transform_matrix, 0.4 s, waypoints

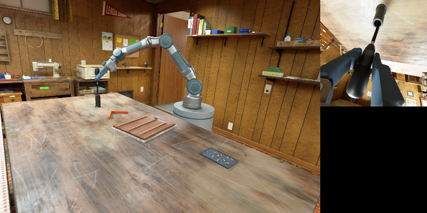R 633 -470 997, 64 -20 -74, 30 95 0, 31. Base. Camera 1193 897 1213, -64 -71 -28, -75 65 7
matrix: -0.709 0.303 0.637 0.633 0.223 0.953 -0.205 -0.470 -0.669 -0.003 -0.743 0.997; gripper: 0.031
base: 0.000 0.000 0.000

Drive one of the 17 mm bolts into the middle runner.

matrix: -0.708 0.302 0.638 0.632 0.222 0.953 -0.206 -0.470 -0.670 -0.004 -0.742 1.012; gripper: 0.021
